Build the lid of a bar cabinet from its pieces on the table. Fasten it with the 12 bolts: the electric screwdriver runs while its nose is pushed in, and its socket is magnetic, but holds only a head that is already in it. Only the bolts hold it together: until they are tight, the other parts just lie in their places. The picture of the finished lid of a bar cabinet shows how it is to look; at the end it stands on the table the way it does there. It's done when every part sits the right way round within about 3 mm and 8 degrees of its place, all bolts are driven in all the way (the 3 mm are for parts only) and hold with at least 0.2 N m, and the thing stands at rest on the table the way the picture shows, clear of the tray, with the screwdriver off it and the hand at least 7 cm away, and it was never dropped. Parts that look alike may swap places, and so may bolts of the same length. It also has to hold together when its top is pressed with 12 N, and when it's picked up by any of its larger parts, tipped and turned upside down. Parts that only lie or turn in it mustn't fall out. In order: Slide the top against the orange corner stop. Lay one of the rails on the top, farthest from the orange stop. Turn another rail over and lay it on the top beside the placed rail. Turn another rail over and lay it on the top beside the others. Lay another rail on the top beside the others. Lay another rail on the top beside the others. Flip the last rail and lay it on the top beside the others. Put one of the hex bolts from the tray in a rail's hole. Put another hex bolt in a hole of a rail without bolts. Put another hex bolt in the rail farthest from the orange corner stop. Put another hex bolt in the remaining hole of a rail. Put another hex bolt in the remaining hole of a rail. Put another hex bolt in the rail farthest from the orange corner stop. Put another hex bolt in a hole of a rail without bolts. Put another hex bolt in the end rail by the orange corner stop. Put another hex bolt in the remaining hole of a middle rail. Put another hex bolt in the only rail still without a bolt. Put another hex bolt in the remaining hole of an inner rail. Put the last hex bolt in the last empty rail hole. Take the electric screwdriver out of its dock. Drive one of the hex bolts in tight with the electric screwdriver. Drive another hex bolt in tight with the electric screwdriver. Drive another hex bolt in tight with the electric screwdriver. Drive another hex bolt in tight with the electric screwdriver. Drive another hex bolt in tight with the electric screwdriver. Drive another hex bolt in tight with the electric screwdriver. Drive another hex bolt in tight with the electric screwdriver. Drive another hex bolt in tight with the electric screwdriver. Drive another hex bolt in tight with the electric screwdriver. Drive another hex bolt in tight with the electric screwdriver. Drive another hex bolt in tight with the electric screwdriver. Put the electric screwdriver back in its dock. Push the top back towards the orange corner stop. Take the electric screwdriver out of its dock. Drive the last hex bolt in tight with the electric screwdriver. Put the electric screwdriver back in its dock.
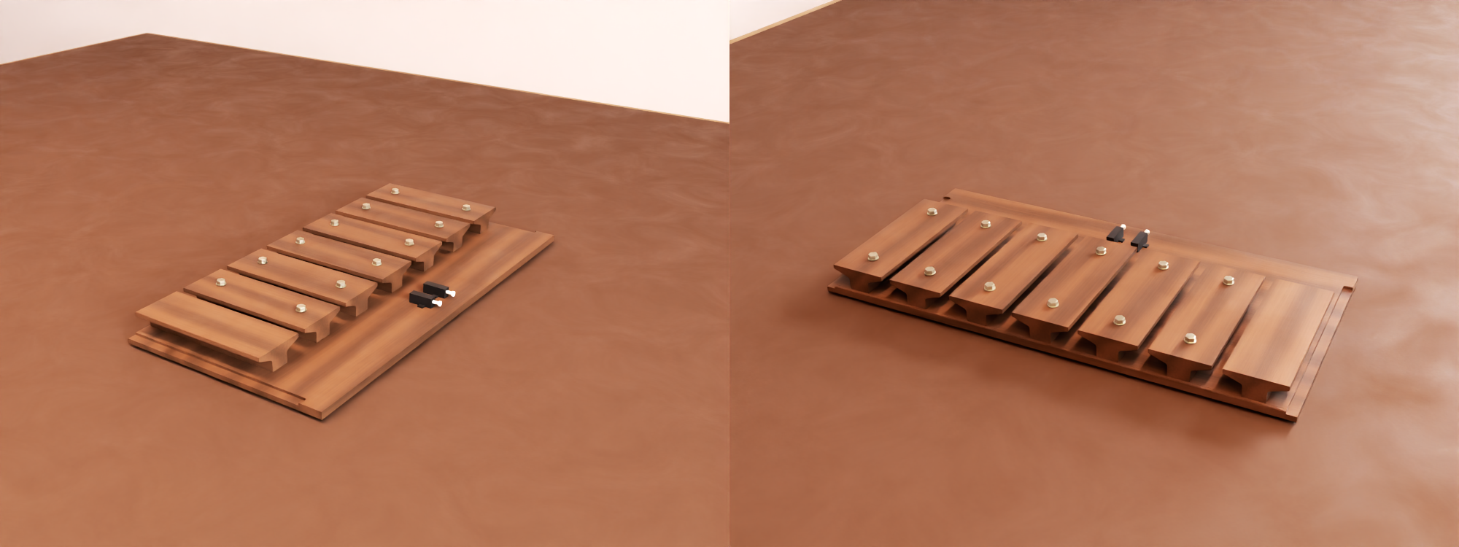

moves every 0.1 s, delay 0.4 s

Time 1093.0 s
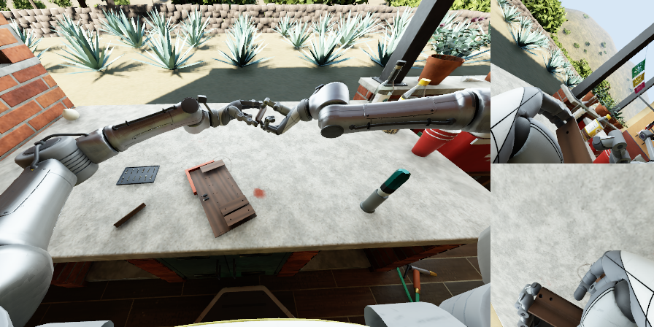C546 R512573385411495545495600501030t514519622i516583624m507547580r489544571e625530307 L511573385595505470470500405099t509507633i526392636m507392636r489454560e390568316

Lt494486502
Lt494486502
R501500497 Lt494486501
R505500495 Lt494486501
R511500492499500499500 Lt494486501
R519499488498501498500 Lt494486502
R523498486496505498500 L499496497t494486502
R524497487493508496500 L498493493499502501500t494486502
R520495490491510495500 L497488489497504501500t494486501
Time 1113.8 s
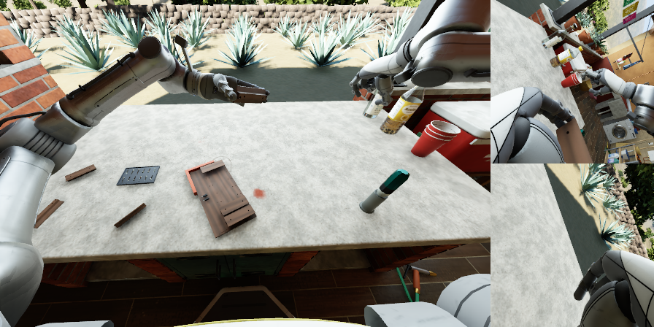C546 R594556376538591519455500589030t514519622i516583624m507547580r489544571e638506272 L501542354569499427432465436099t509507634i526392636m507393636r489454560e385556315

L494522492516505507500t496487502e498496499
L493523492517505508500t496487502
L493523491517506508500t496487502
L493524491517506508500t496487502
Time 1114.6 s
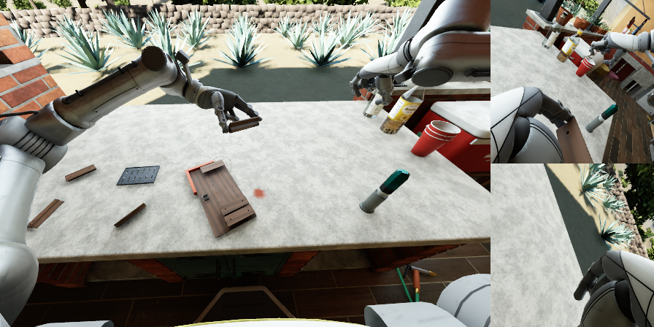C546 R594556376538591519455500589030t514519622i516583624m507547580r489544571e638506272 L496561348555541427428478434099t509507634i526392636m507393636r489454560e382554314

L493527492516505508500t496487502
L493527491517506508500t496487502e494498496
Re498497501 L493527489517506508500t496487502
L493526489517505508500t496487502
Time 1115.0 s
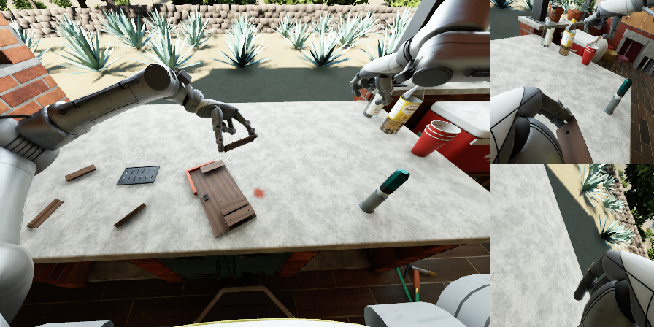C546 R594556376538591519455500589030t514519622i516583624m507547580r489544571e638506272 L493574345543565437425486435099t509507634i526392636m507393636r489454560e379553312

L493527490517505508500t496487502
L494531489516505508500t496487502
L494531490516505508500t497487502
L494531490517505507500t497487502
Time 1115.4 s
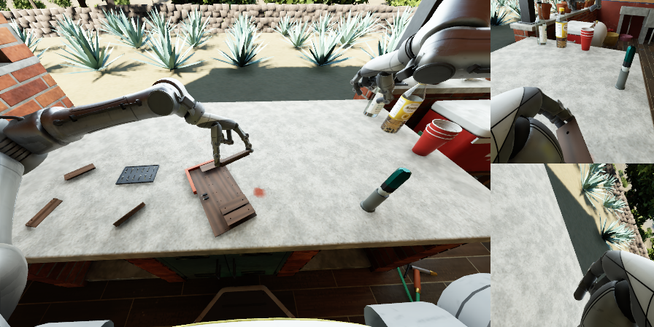C546 R594555376538591520455500589030t514519622i516583624m507547580r489544571e638506271 L490586342529583453421493439099t509507634i526392636m507393636r489454560e377552309

L495532489517505507500t497487502
L495533489516505508500t497487502
L495534489515505507500t497487502
L496533491511504505500t497487502
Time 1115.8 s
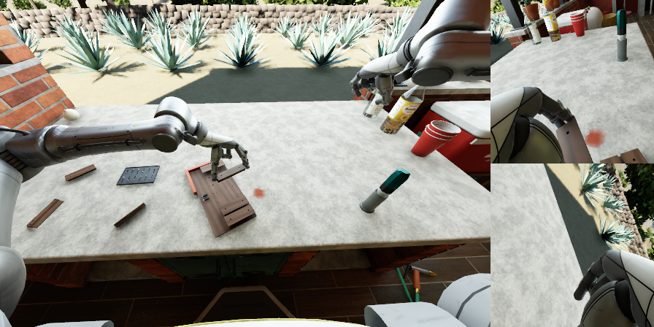C546 R594556376538591519455500589030t514519622i516583624m507547580r489544571e638505272 L487601339515595474417498444099t509507634i526392636m508393636r489454560e374555307

L498530494507502503500t497487502
L499522496504501502500t497487502
L499514498t497487502
L499507499t497487502
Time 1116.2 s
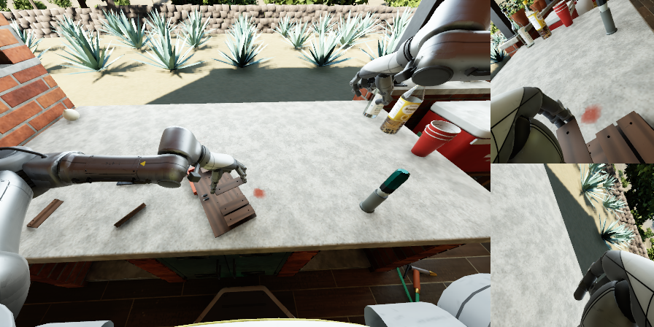C546 R594556376538591519455500589030t514519622i516583624m507547580r489544571e638505272 L484616335504600495413501450099t509507634i526392636m508393636r489454560e374565305

Lt497487502
Lt497487502
Lt497487502
Lt497487502
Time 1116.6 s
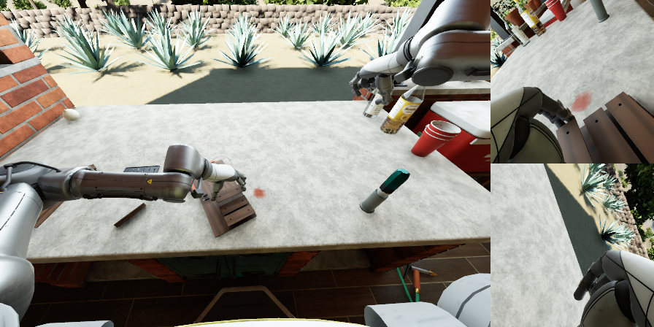C546 R594556376538591519455500589030t514519622i516583624m507547580r489544571e638505272 L484625334501600500413501451099t509507634i526392636m508393636r489454560e374574303

Lt497487502
Lt497487502
Lt497487502
Lt497487502
Lt497487502
Lt497487502i499504501
Lt497487502
Lt497487502
Lt497487502
Lt497487502
Lt497487502
Lt497487502
Lt497487502
Lt497487502
Lt497487502
Lt497487502
Lt497487502
Lt497487502
Lt497487502
Lt497487502
Lt497487502
Lt497487502
Lt497487502
Lt497487502
Lt497487502i500504501
Lt497487502
Lt497487502
Lt497487502
Lt497487502
Lt497487502
Lt497487502
Lt497487502
Lt497487502
Lt497487502
Lt497487502
Lt497487502
Lt497487502
Lt497487502
Lt497487502
Lt497487502
Lt497487502
Lt497487502
Lt497487502
Lt497487502
Lt497487502
Lt497487502
Lt497487502
Lt497487502
Lt497487502
Lt497487502
Lt497487502
Lt497487502
Lt497487502
Lt497487502
Lt497487502
Lt497487502
Lt497487502
Lt497487502
Lt497487502
Lt497487502
Lt497487502
Lt497487502
Lt497487502
Lt497487502
Lt497487502
Lt497487502
Lt497487502
Lt497487502
Lt497487502
Lt497487502
Lt497487502
Lt497487502
Lt497487502
L500500499t497487502
L500502499499499499500t497487502
L500504499498499499500t497487502
L500504500t497487502
L500503499499500499500t497487502
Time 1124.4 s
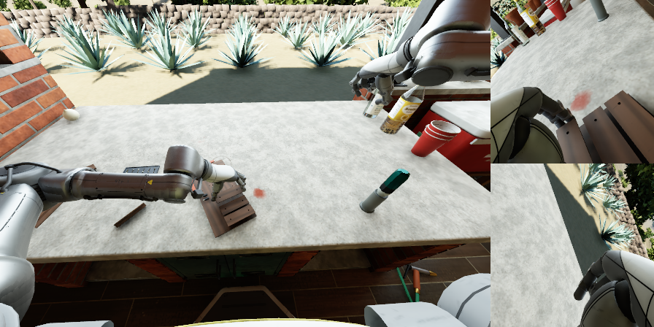C546 R594556376538591519455500589030t514519622i516583624m507547580r489544571e638505272 L484626335501600500413501451099t509507634i526392636m507393636r489454560e374574303

L499502499t497487502
L499502499t497487502
Lt497487502
L499501499t497487502
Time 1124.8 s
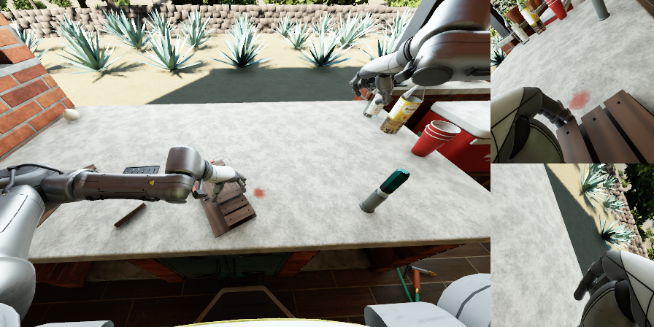C546 R594556376538591519455500589030t514519622i516583624m507547580r489544571e638505272 L484627335502600498413501450099t509507634i526392636m507393636r489454560e375575302

Lt497487502
L499500499t497487502
L499500499t497487502
Lt497487502
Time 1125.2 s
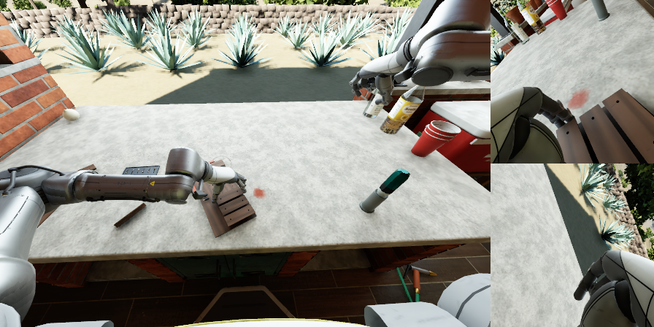C546 R594556376538591519455500589030t514519622i516583624m507547580r489544571e638505272 L484628335503600498413501450099t509507634i526392636m507393636r489454560e374576302

L500500498t497487502
L500501498t497487502
L499501499t497487502
Lt497487502m499508501
Lt497487502
Lt497487501
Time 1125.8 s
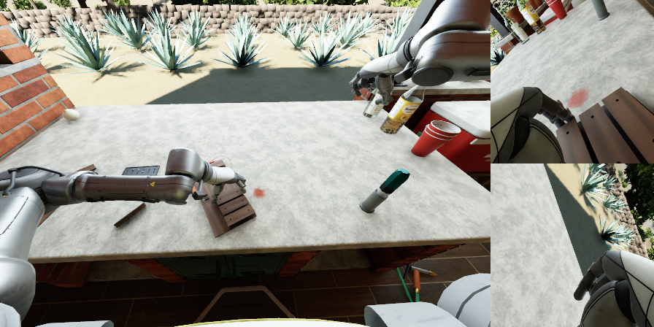C546 R594556376538591519455500589030t514519622i516583624m507547580r489544571e638505272 L484629334503600498413501450099t509507634i526392636m507393636r489454560e374577302

Lt497487501i500505501m500509500
Lt497487502
Lt497487502
Lt497487502
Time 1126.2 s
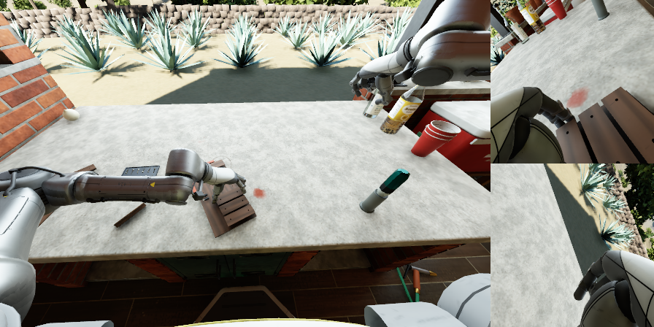C546 R594556376538591519455500589030t514519622i516583624m507547580r489544571e638505272 L484629334503600498413501450099t509507634i526391636m507392636r489454560e374577302

Lt497487502
Lt497487501
Lt496487501
Lt496487502
Lt496487502
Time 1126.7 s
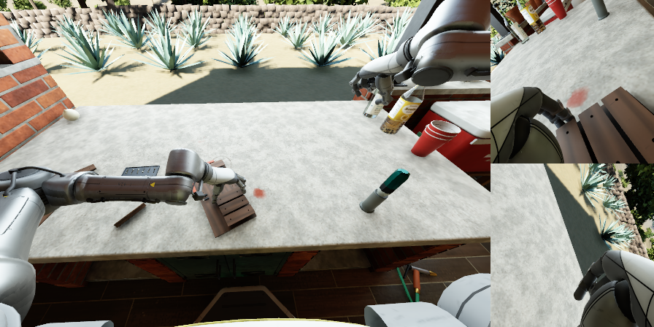C546 R594556376538591519455500589030t514519622i516583624m507547580r489544571e638505272 L484629334503600498413501450098t509506634i526392636m507392636r489454560e374577302

Lt496487502
Lt496487501
Lt496487501
Lt496487501
Lt496487502
Lt496487502
Lt497490502i500504501m500507501
Lt499496500i500501500m500503500
L500500500t500500499i500499500m500499500
hold
Lt500500501i500499500m500499500
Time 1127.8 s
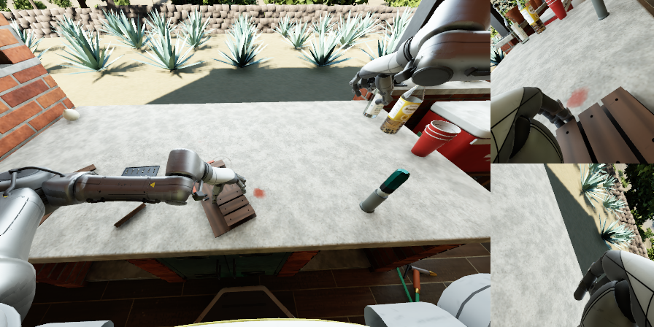C546 R594556376538591519455500589030t514519622i516583624m507547580r489544571e638505272 L484629334503600498413501450098t509506634i526392636m507392636r489454560e374577302

Lt500501501m500499500
Lt500502500i500499500m500498500
Li500499500
hold
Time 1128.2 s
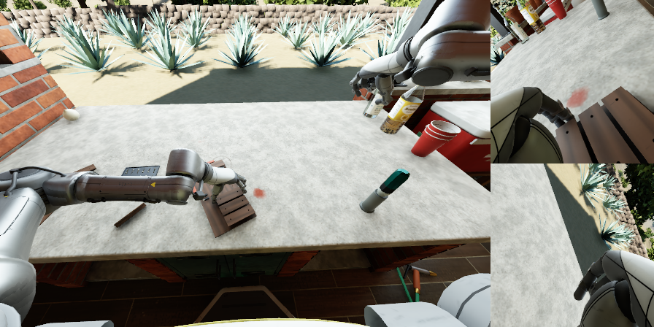C546 R594556376538591519455500589030t514519622i516583624m507547580r489544571e638505272 L484629335503600498413501450101t509508633i526390635m507391636r489454560e374577302

Lt500501500r500501502
L500499500m500499500r500501506
L500498499502500498500i500499500r500503507
L500496499503500495500r500501506
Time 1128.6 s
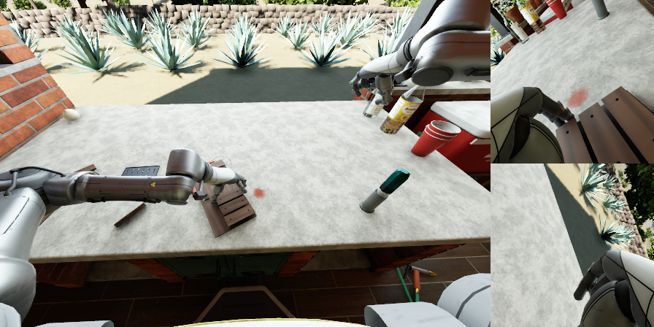C546 R594556376538591519455500589030t514519622i516583624m507547580r489544571e638505272 L484629335503600498413501450104t509510633i526388635m507389636r489454560e374577302

L499496498503500494500
L498497498504500494500t500499501r500500502
L497497498503500495500
L496497497
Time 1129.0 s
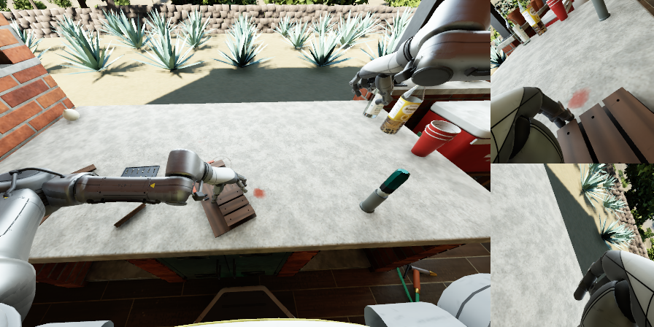C546 R594556376538591519455500589030t514519622i516583624m507547580r489544571e638505272 L484629335505600499413504450104t509511633i526389635m507388636r489456567e374577301

L496496497
L498494498r500500501
L499490499
L499486499m500499499r500500501
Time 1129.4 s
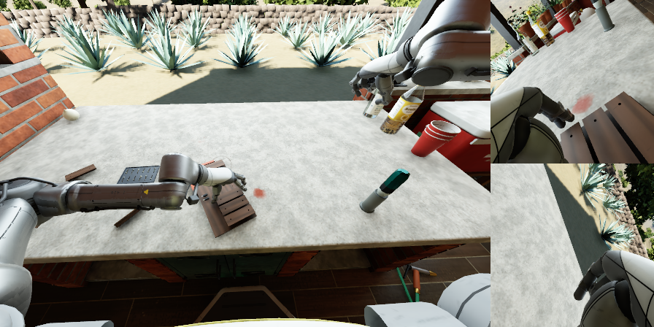C546 R594556376538591520455500589030t514519622i516583624m507547580r489544571e638505272 L484627335513599504414513451104t509511632i526389635m507388636r489456569e371580296

L499486499r500500501
L500488500
L500493499500500499500
hold
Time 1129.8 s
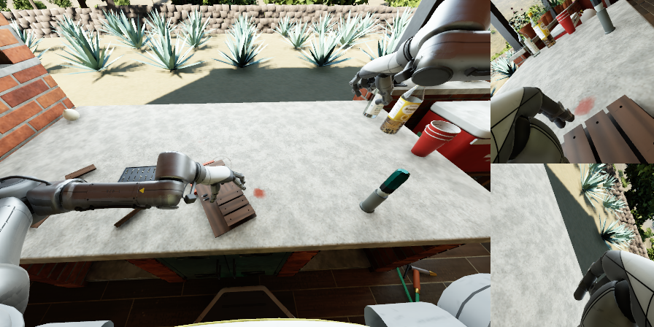C546 R594556376538591519455500589030t514519622i516583624m507547580r489544571e638505272 L483624334513599504414513451104t509510633i526389635m507388636r489456570e370578296

hold
hold
hold
hold
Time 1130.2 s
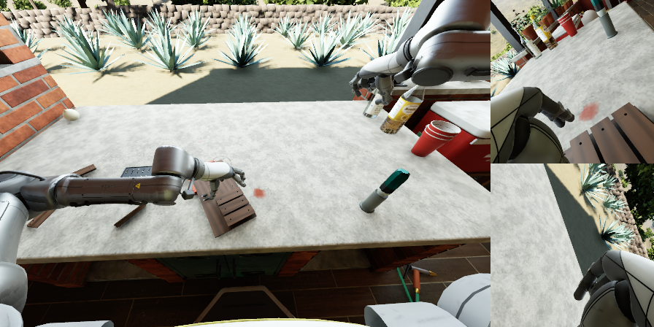C546 R594556376538591519455500589030t514519622i516583624m507547580r489544571e638505272 L483620334513599504414513451104t509510633i526389635m507387635r489456571e369575297

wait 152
L498496499
L497493499501502500500
L492493498501507501500
L487494497500511501500
L482494496500514500500
L478494496501517500500
L477493496501519500500
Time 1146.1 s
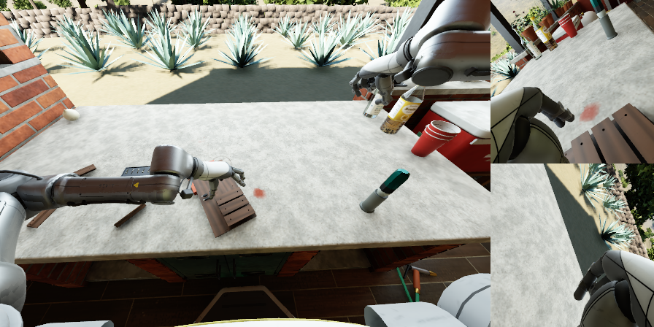C546 R594556376538591519455500589030t514519622i516583624m507547580r489544571e638505272 L483619334514599504414514451104t509510633i526389635m507387635r489456571e368574297

L477492495500519501500
L478493495500518501500
L478494495501518501500
L478494495500519501500
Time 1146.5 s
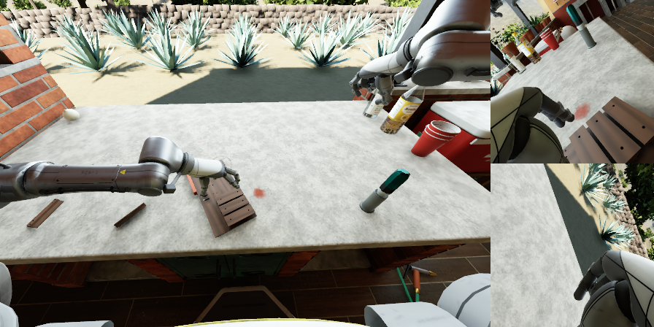C546 R594556376538591519455500589030t514519622i516583624m507547580r489544571e638505272 L477617333513599503406513468104t509510633i526389635m507387635r489456571e363560294

L478494496500519501500
L478495496500519501500
L478496495500519501500
L478496495500519501500
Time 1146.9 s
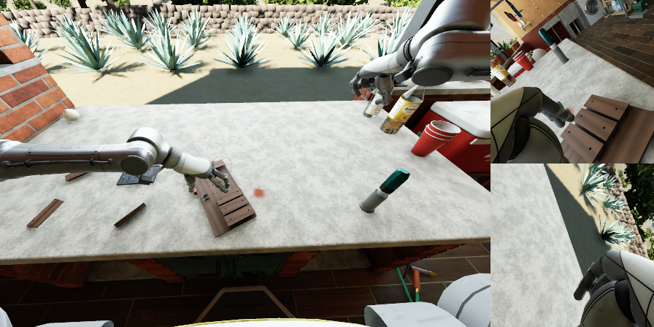C546 R594556376538591519455500589030t514519622i516583624m507547580r489544571e638505272 L467615331513599501401513495104t509510633i526389635m507387635r489456571e360547291

L478496495500519501500
L477497494500520501500
L477499494500519501500
L477499494501519502500e502498503
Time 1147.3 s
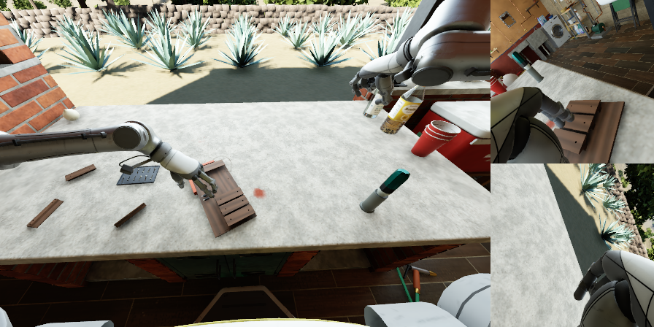C546 R594556376538591519455500589030t514519622i516583624m507547580r489544571e638505272 L456613329512599499404512527104t509510633i526389635m507387635r489456571e359546289

L477499494501519502500
L477499494500519501500
L477500494500519501500
L478500495501519502500
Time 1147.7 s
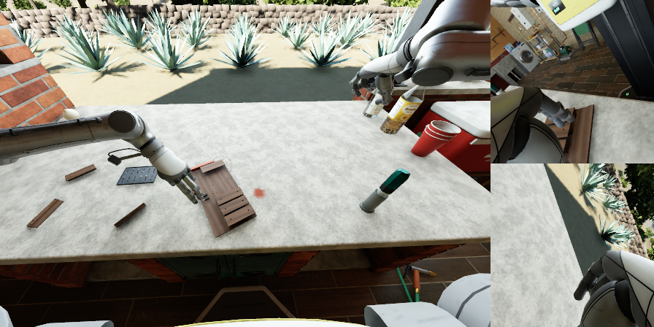C546 R594556376538591520455500589030t514519622i516583624m507547580r489544571e638505272 L446611327511599497416511553104t509510633i526389635m507387635r489456571e358546288

L478501495501519502500
L478501495501519502500
L478501495501519502500
L478501495500519502500e502498503
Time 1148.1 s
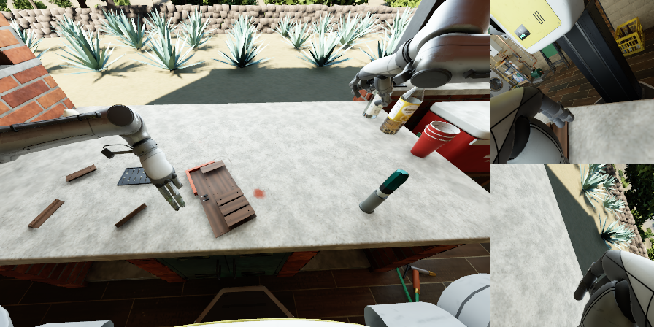C546 R594557376538591519455500589030t514519622i516583624m507547580r489544571e638505272 L436612324510599496434509575104t509510633i526389635m507387635r489456571e358546288

Re499502502 L477501495500519502500
L477502495501519502500e500500500
Re498505501 L478503494501519501500
L478502495501519501500e499498499
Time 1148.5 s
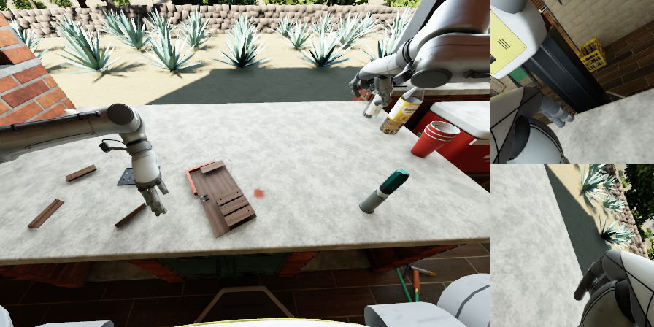C546 R594557376538591519455500589030t514519622i516583624m507547580r489544571e638505272 L426613323507600496458507590104t509510633i526389635m507387635r489456571e358547288

Re498504501 L478504494501519502500
L478502495502519502500e499496498
L477505494501519502500e499491497
L477503496501519502500e499487497
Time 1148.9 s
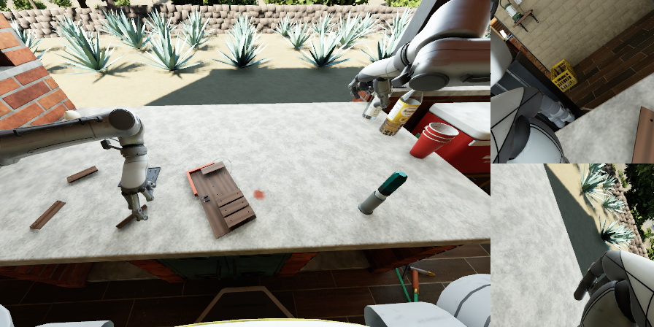C546 R594558376538591520454500589030t514519622i516583624m507547580r489544571e638506272 L416615321505600495485505599104t509510633i526389635m507387635r489456571e358548287

L478504495501519501500e499488496
Re499496502 L477504495501519501500
L477505495501519502500
L478507494501518502500
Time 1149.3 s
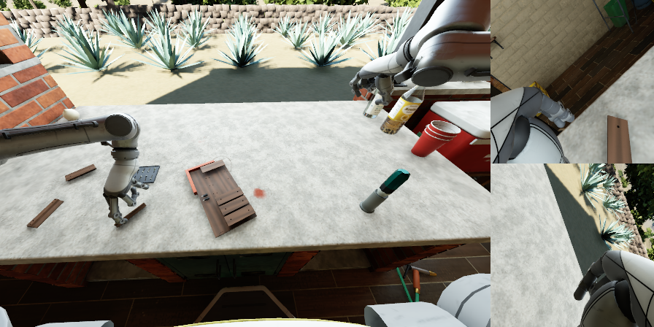C546 R594556376538591520455500589030t514519622i516583624m507547580r489544571e638505272 L406614319502600496513503599104t509510633i526389635m507387635r489456571e357543285

L480510494501518501500
L484514495501514501500
L489518497501509501500
L494517498501505501500
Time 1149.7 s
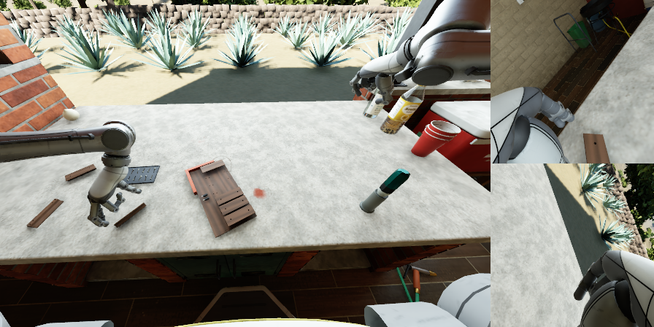C546 R594556376538591520455500589030t514519622i516583624m507547580r489544571e638505272 L398616318501600497537503593104t509510633i526389635m507387635r489456571e355539282

L498513498
L503507496
L507502494501500500500
L510499492
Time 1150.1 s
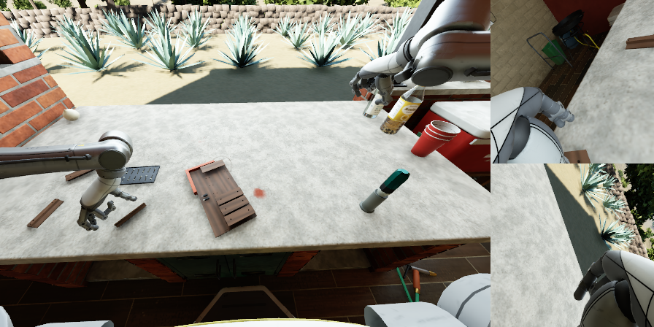C546 R594556376538591519455500589030t514519622i516583624m507547580r489544571e638505272 L390623317499600498559502581104t509510633i526389635m507387635r489456571e353542278

L512499491
L514497498
L515496507
L513496510e509499516
